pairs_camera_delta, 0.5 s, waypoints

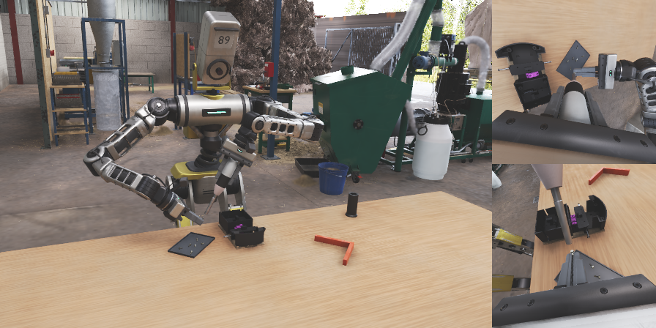R -157 188 1369, 71 55 44, 36 25 -90, 2. L -71 48 1361, -46 88 9, -88 -45 -14, 36. Base. Camera 643, 3 -96 -28

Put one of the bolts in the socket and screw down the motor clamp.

R: position x=+6 y=-11 z=+1 rotation rx=-0.3 ry=-0.1 rz=-0.6 grip=-2 | L: position x=+0 y=-1 z=+0 rotation rx=+0.0 ry=+0.0 rz=+0.1 grip=-10 | base forward=+0 left=+0 turn_left=+0.0
